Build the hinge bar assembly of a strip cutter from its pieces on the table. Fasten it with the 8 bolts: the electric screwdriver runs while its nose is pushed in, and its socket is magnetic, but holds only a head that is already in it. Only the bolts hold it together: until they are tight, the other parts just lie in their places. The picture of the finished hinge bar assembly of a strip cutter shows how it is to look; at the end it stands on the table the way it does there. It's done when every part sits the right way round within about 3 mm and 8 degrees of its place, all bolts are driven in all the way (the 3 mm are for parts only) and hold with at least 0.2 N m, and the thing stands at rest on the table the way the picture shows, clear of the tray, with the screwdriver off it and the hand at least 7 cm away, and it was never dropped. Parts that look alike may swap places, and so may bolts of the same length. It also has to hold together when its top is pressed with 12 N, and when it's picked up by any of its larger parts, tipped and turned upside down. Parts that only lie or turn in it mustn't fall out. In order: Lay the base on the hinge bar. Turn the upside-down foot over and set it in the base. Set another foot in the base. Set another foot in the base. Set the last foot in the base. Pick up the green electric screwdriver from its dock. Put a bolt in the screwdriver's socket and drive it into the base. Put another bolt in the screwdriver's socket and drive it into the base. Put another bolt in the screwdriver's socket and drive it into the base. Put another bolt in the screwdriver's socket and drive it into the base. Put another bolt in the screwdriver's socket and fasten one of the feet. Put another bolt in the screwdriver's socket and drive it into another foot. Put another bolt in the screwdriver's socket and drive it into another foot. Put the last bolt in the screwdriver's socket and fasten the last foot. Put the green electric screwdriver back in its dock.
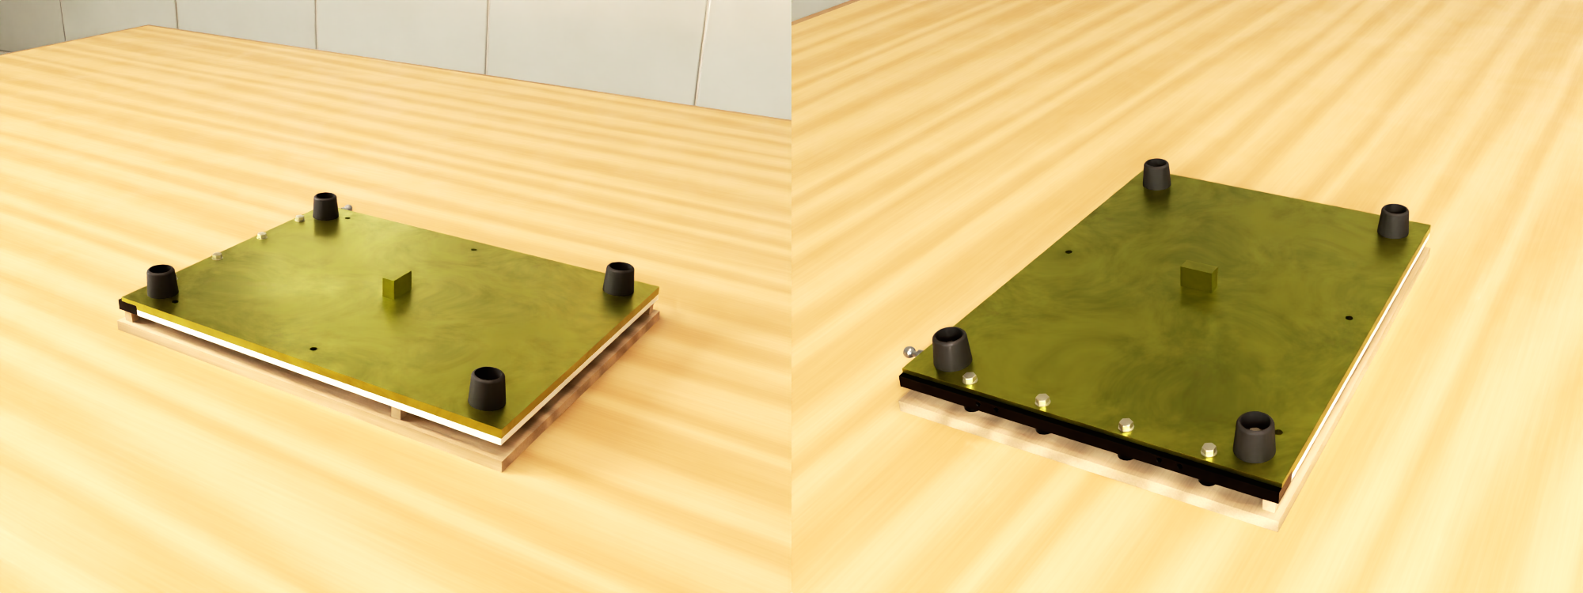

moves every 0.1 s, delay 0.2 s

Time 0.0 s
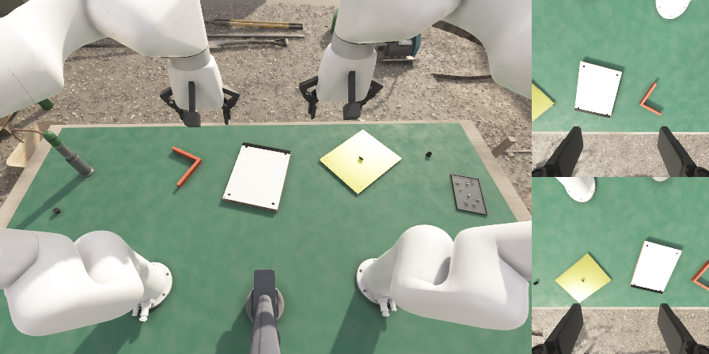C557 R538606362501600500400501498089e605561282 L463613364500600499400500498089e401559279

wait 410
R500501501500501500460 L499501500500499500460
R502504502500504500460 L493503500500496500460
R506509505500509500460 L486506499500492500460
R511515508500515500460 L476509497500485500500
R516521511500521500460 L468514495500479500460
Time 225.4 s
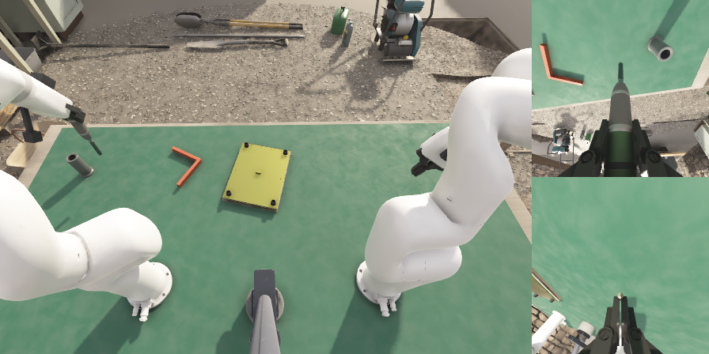C557 R620676373454587481586539467002e586564320 L369629386507592539402498522030e423559273

R460501512508473510500 L552497501498513500500
R458499511509472511500 L555497499499513499500
R459499510509472512500 L556497498499513499500
R461498509509473513500 L555500499499513500500
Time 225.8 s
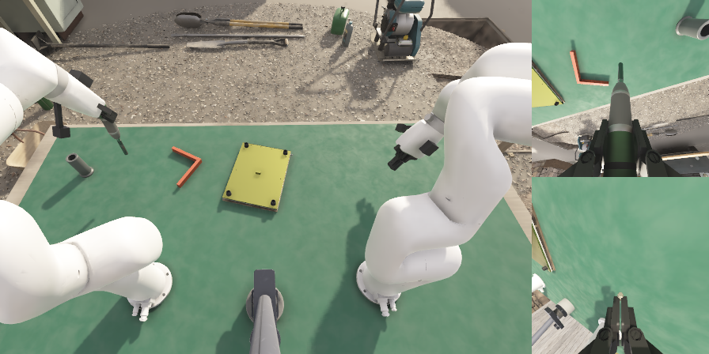C557 R602676378451582471584553511002e584565322 L392628386514593534409498540030e426560267

R460498509509474514500 L555500501499513499500
R459498511509474515500 L556498502499513499500
R458500510509474515500e490508514 L555497501500513499500
R459500509509475515500 L553498500500513499500
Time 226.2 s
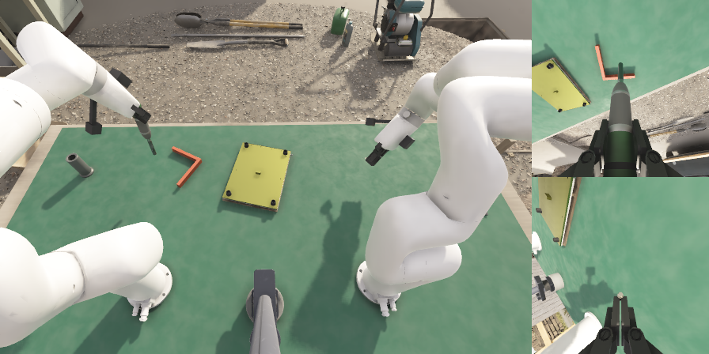C557 R584675383450577462559563550002e581567326 L417628386521593530418500557030e426561264

R458499511510475517500 L553498500500513499500
R458500513510475518500 L554497501500514498500
R459499514510476518500 L554497501500513498500
R461499513509477518500 L554498501501512498500
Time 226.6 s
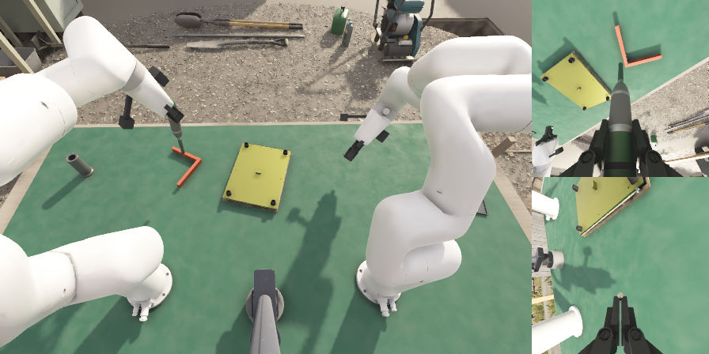C557 R566675387449571452518564575002e578571333 L441628386527593525431501573030e424560265

R461499512509478519500 L556499499501513498500
R460500511510478520500 L555499498501513498500
R461499511510479520500 L553499498501513498500
R461499512510479521500 L552498498502513497500
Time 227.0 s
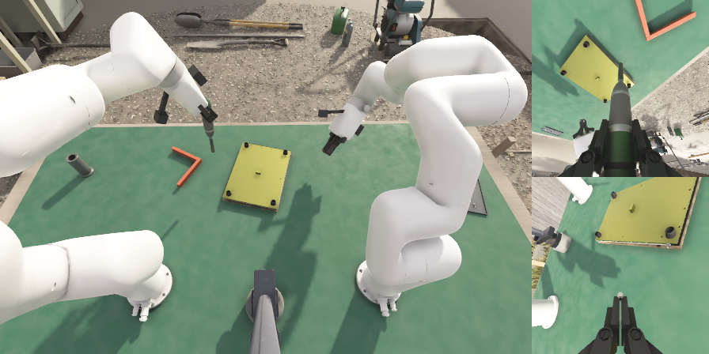C557 R548675393448564443474551582002e576578340 L465627386534592519447502585030e422559271

R461500511509480521500 L551497500502512497500
R461500510509481521500 L553497501502512497500
R463500507508483520500e491521515 L551498501502512497500
R466501503507486517500 L545498499502510497500
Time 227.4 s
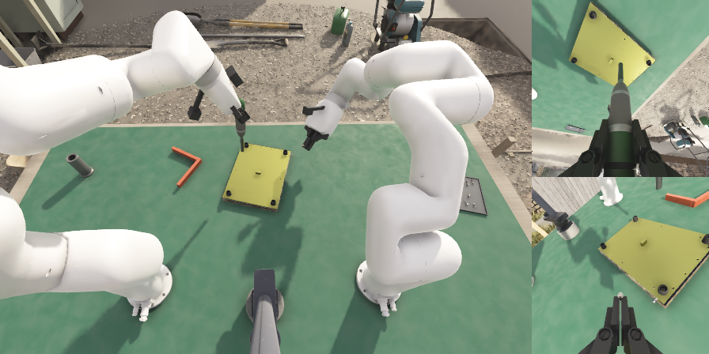C557 R531675398449557436436525573002e574587348 L488627386540590514464501593030e422557281

R470501496505490512500 L536499499502508498500
R476500487503495507500 L523498500501506499500
R480499482502498504500 L513498502500503499500
R483499481501499501500
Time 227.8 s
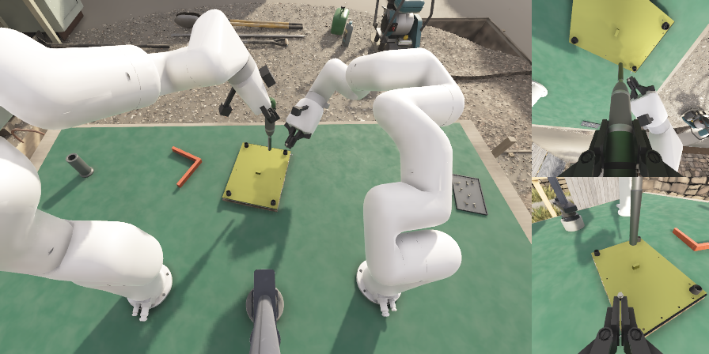C557 R517675398449551431420503561002e570591351 L506626386545589510478500598030e423558291

R488499484
R492499489
R495500493
hold
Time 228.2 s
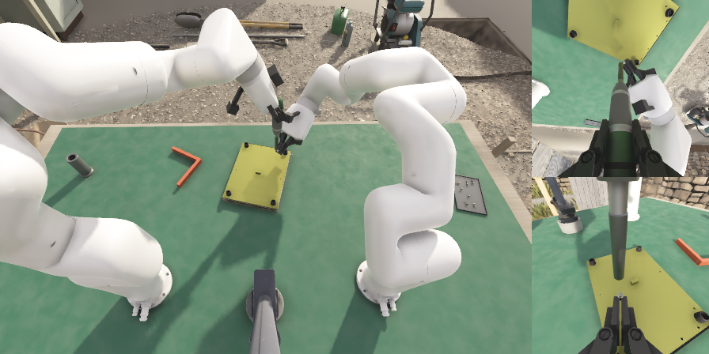C557 R511674390449551431420500559002e569586347 L508626386546589509480500598030e423558292

R500500499
hold
hold
hold
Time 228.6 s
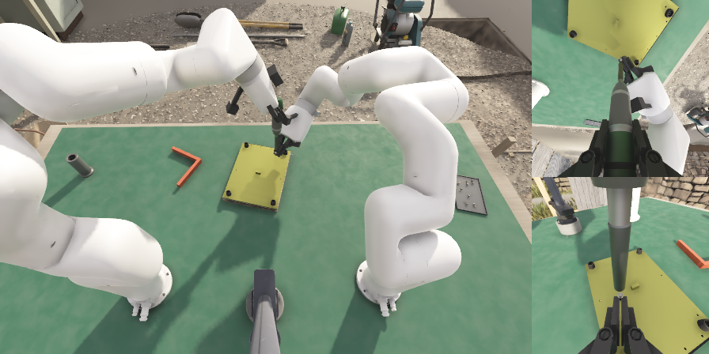C557 R510675389449551431420500559002e568586347 L508626386545589510479500598030e423558292

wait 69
R500499500
R500497500
R500494500
R500492500
R500491500
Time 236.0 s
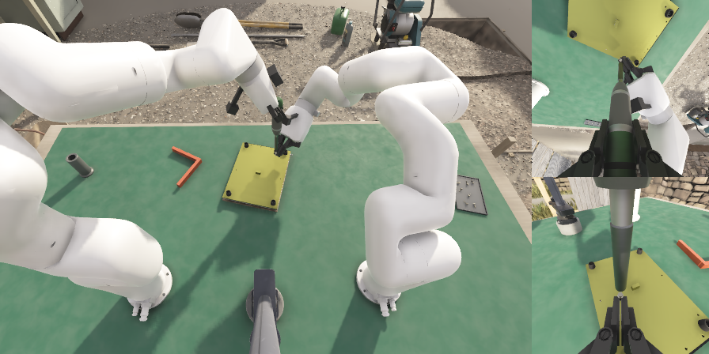C557 R510674389449551431420500559002e569585346 L508626386545589510479500598030e423558292

R501492500
R501494500
R501496500
R500497500
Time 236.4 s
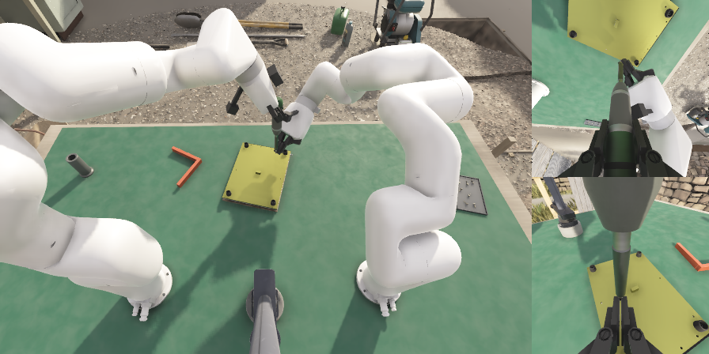C557 R510670389449552431420500560002e569584345 L508626386545589509479500598030e423558292

R500498500
R499498500500501500500 L500500500
R499498500500503500500
R500499500500505500500
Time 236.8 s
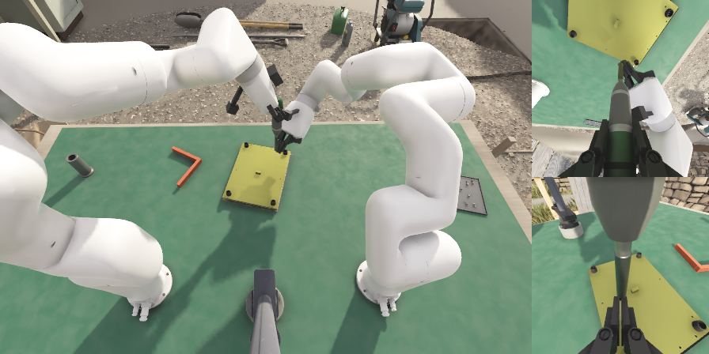C557 R510669389449551431420501560002e569583345 L508626386545589510479500598030e423558292

R501499500500507500500
R501499500500508500500
R501498499500509500500
R501498499500509500500
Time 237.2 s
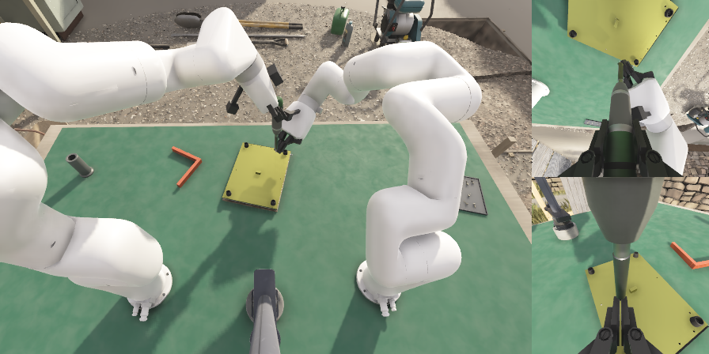C557 R510669389444552435425501566002e570580342 L508626386546588509479500598030e423558292

R501499500500508501500 L500500500501500500500
R500499499500508501500 L500501500
R500499499500508500500
R501498499500509500500
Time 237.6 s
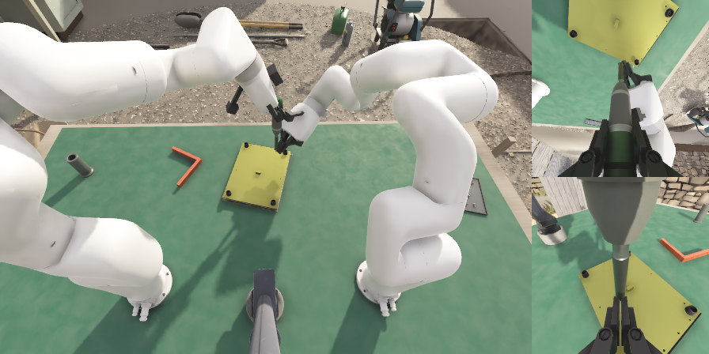C557 R510669388436552443434500575002e572576338 L508626386546588510480500598030e423558292

R501499499500509501500
R501499499500508501500
R501499499499505500500
R502500500499503500500
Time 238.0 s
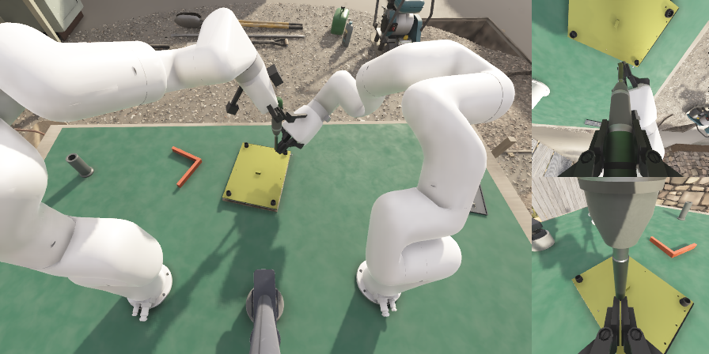C557 R511669388429552452444500583002e573572334 L508626386545589509480500598030e423558292

hold
hold
hold
hold
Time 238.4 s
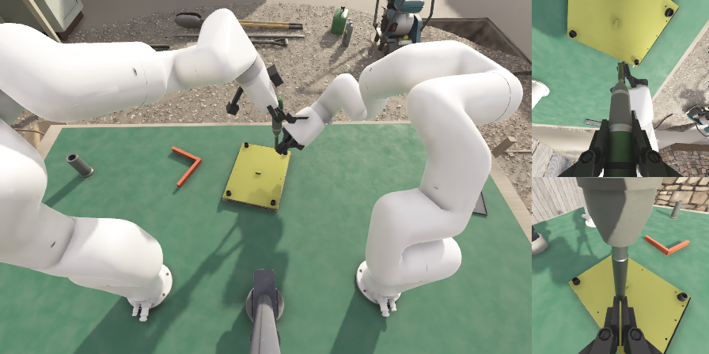C557 R511669388427551455448501585002e573572333 L508626386546588510480500598030e423558292

hold
hold
hold
hold
hold
hold
hold
R500499500
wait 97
R500500500500500500514
R500500500500500500504
hold
L500499500
R501500500
R503500502
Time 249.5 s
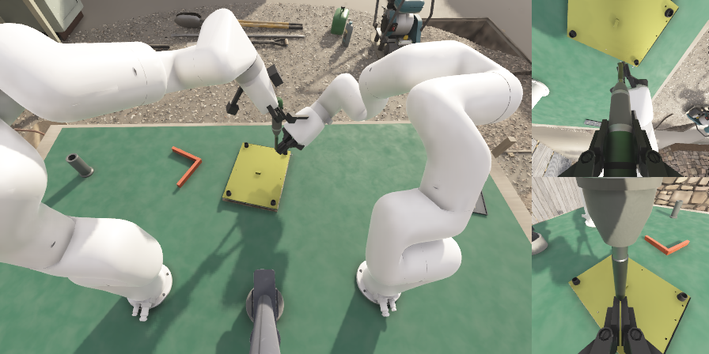C557 R511669388427552455448501585002e573572333 L508626386546588510479500598030e423558292

R507500504
R515499508498502498500
R523498512496503495500
R532497515493505491500
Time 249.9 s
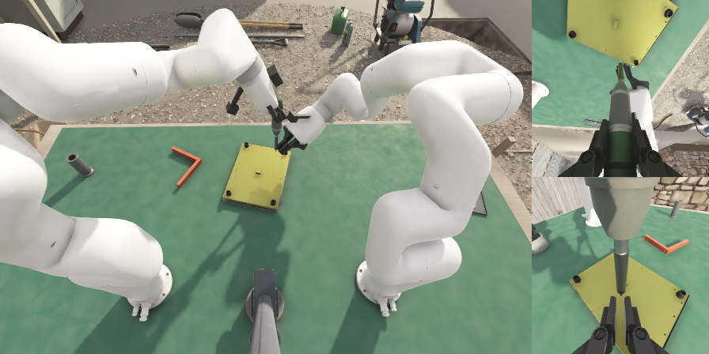C557 R514669390427552455449502586010e574572334 L508626386545589510479500598030e423558292

R538498513490506488500
R543500508489508486503
R546502502488509484500e503498497
R549503494488510484500
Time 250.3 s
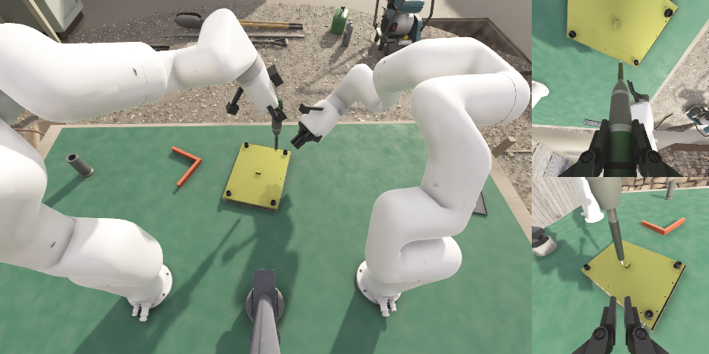C557 R530668395432558455459522589010e577573335 L508626386545589510480500598030e423558292

R549503487488511484495 L499500501
R551504482489511483500 L496502505500499500500
R551503481489511483500 L492504510500498500500
R552502481490512483505 L486507516500496500500
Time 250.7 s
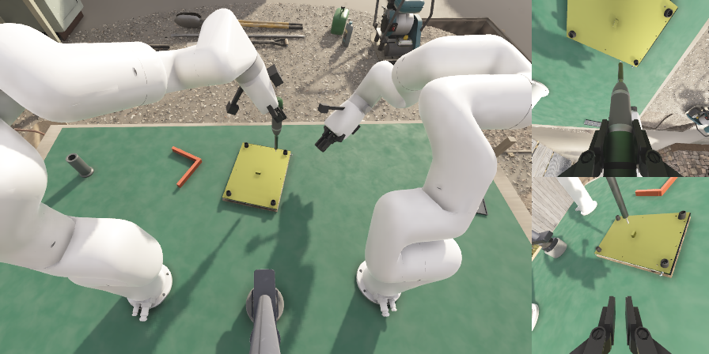C557 R551670390440565454482544588012e579570330 L508627387545589510479499598030e423558292

R550501482490512483500 L481510522500494500500
R548502483490512484500 L475516529499492500500
R549504483491512484500 L472519533499491500500
R550505482492512483500 L473519534500491500500
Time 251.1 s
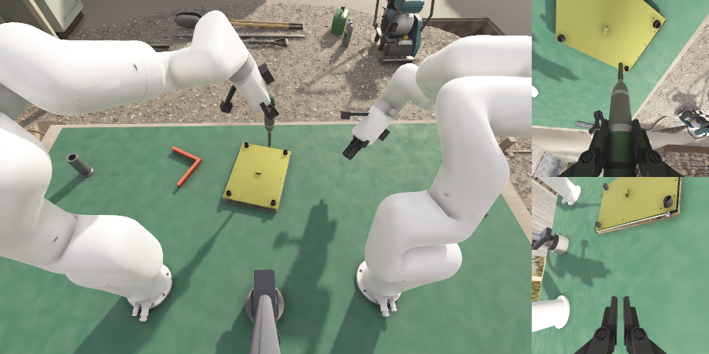C557 R574670382448572455511558581007e582566325 L500632396544589513471500596030e423558297

R550504482492513483500 L475517532501492501500
R552504483492514483500 L477518528500493501500
R553503485493514483500 L484518521500495500500
R551503484494514484500 L490518513500496500500
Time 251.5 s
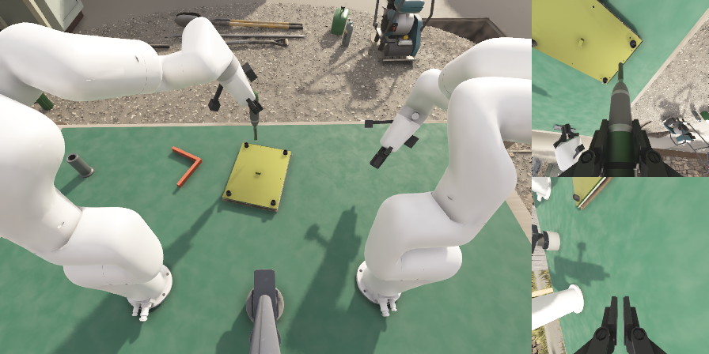C557 R596672374458579455541561568007e585565321 L489640410542589518460500592030e421560305

R552504482495515484500 L494516508
R550504483495514484500e502500499 L498510503
R551503484495514483500 L499506500
R551504484496515483500 L501502499
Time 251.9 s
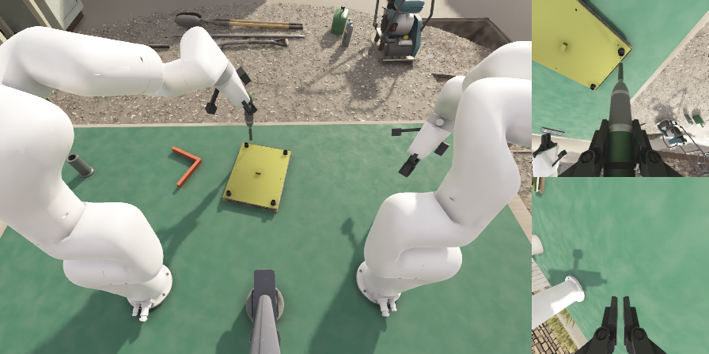C557 R618674367467584457568553550007e587564320 L485647414541589519457500590030e421561310

R550504483497515484500
R551505481497516484500
R550505481498516484500
R549504483498516484500
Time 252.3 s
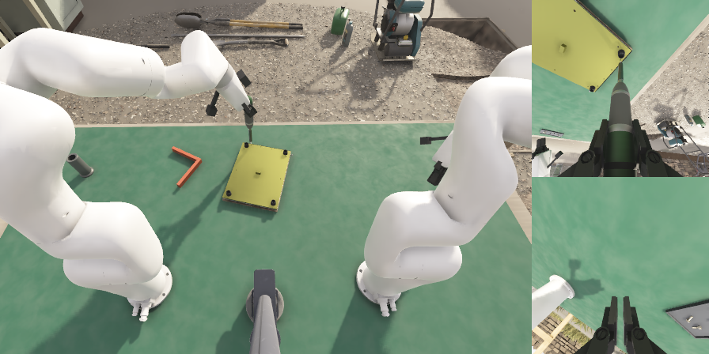C557 R641676359478588458589536529007e590565321 L486648414541589520457500590030e421561310

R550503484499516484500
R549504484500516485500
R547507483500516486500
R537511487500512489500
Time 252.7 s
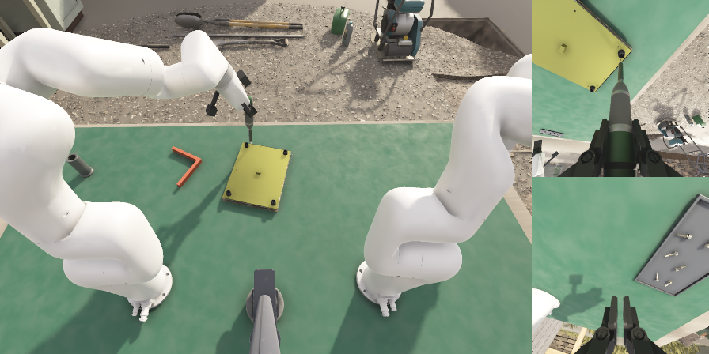C557 R663677352488591461599515504007e593567324 L486648414541589520457500590030e421561310

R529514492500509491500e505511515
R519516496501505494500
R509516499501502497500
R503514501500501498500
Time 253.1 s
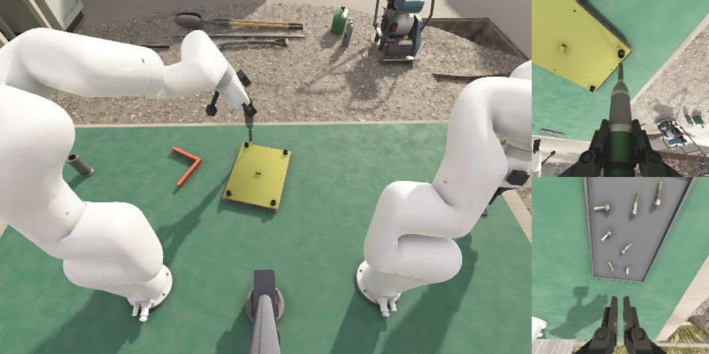C557 R676683347494592462599502489007e597571330 L486648414541589520457500590030e421561310

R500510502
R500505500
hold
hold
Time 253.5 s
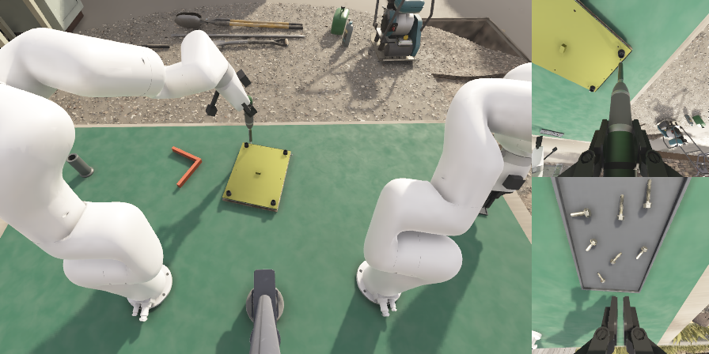C557 R677687347495593462599500488007e598573332 L486648414541589520457500590030e421561310

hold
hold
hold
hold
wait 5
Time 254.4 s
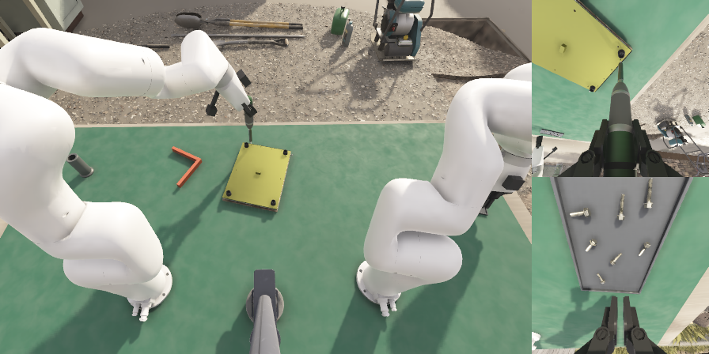C557 R676687347496593462599500488007e597573332 L486648414541589520457500590030e421561310

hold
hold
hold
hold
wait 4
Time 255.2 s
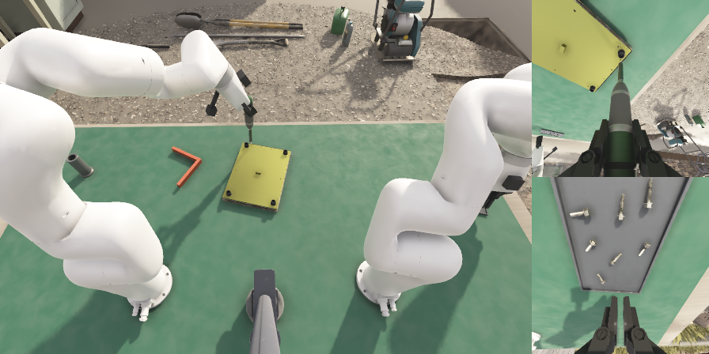C557 R676687347496593462599500488007e597573332 L486648414541589520457500590030e421561310

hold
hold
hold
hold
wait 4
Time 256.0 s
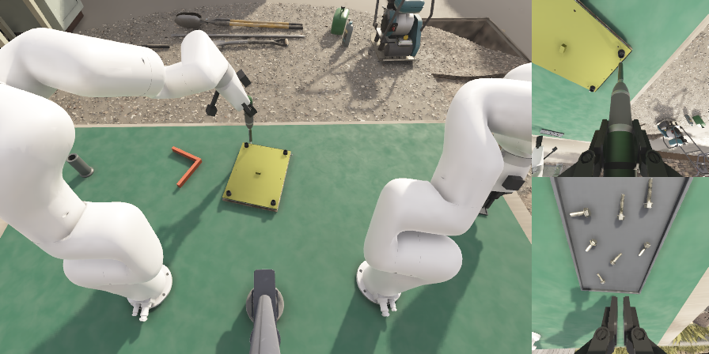C557 R676687347496593462599500488007e597573332 L486648414541589520457500590030e421561310

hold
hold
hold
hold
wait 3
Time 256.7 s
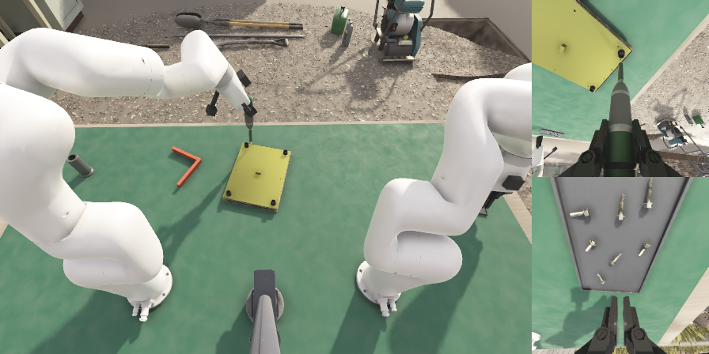C557 R676687347496593462599500488007e597573332 L486648414541589520457500590030e421561310

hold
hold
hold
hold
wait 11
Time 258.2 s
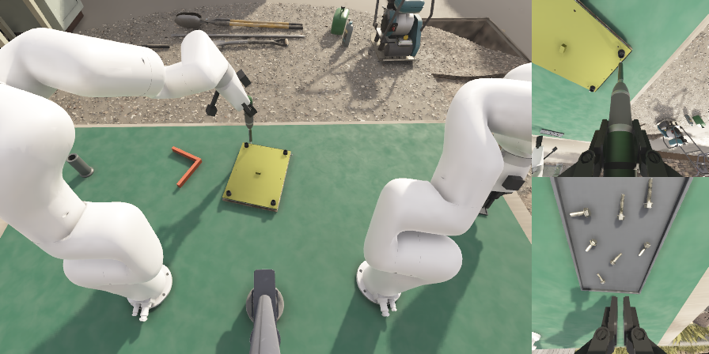C557 R676687347496593462599500488007e597573332 L486648414541589520457500590030e421561310

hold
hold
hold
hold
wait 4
